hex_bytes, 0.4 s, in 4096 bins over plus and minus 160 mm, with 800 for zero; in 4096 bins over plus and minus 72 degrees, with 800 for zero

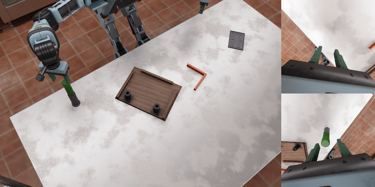R -364 945 594, 0 100 -1, -98 0 17, 57. L 379 1018 1151, 0 100 0, -25 0 -97, 40. Base. Camera 1961, 1 88 48, 100 -1 0

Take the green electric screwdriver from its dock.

7B6765ACC80080080084D800800800800800800A22800800800
